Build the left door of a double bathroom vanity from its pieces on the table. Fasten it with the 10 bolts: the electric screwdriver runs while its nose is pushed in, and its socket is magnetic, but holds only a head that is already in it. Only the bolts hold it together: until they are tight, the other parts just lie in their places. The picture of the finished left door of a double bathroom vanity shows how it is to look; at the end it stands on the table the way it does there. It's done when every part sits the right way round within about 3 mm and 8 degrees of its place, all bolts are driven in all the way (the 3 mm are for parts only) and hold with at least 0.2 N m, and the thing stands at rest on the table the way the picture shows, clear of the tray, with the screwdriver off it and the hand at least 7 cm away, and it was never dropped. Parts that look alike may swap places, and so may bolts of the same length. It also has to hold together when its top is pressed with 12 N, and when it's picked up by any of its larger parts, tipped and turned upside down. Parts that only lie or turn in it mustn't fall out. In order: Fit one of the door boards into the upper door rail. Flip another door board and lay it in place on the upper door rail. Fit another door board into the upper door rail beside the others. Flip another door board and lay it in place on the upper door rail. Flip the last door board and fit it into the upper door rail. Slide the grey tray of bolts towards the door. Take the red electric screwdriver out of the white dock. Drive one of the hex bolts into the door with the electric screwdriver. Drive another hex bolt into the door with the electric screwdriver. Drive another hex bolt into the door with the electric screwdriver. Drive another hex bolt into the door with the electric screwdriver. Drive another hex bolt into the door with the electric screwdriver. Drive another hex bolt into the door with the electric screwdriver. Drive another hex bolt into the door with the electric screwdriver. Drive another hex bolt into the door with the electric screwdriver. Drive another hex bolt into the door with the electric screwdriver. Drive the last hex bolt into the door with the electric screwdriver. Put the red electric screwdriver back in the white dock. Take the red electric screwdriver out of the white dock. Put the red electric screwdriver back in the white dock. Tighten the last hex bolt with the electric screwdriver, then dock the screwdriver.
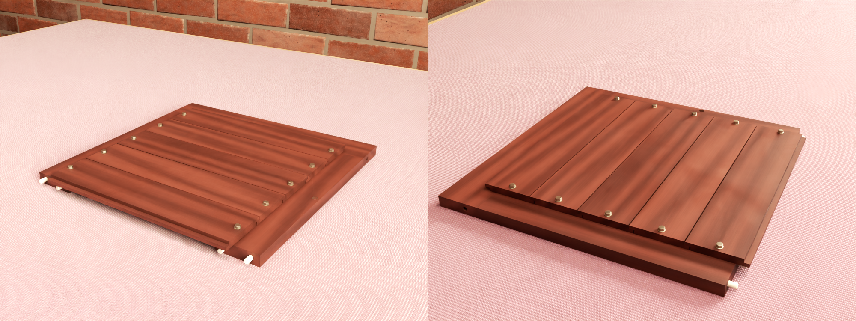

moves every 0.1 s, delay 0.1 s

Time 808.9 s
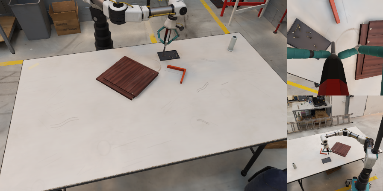C549 R537723559485598489407482467017t500483667i510507666m487509667e465648533

R536500541509506491500
R535504540507506493500
R532508537504505495500i497497498
R528510533502505497500
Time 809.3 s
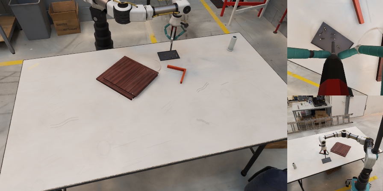C549 R550724572494600499404494472017t500483667i510507666m487509667e471650539

R520507524
R511503514
hold
hold
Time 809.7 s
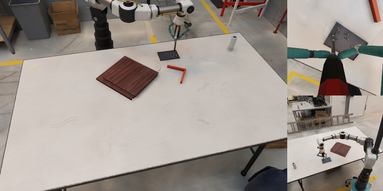C549 R557727579496600500403496476017t500483667i511507666m487509667e477652546

hold
hold
hold
Ri498497498
